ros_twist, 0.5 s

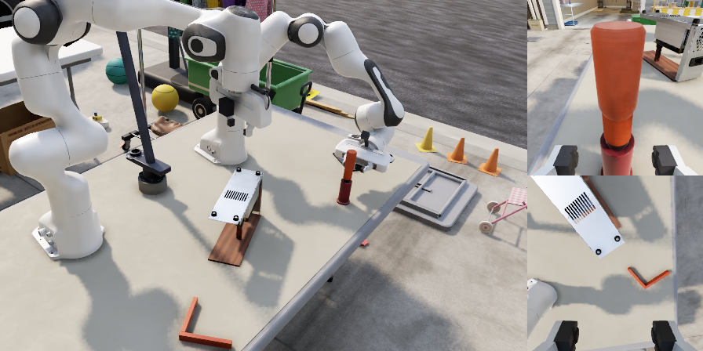R 475 -120 453, 1 0 -100, 98 -22 0, 56. L 569 429 128, 5 -98 -17, -100 -5 0, 56. Camera 1164 -1007 1012, -48 70 -53, 80 59 6

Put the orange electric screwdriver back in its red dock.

right_twist: {linear: {x: 0.000, y: 0.000, z: 0.000}, angular: {x: 0.00, y: 0.00, z: 0.00}}
right_gripper: {position: 0.056}
left_twist: {linear: {x: -0.002, y: 0.038, z: 0.006}, angular: {x: 0.01, y: 0.00, z: 0.00}}
left_gripper: {position: 0.056}
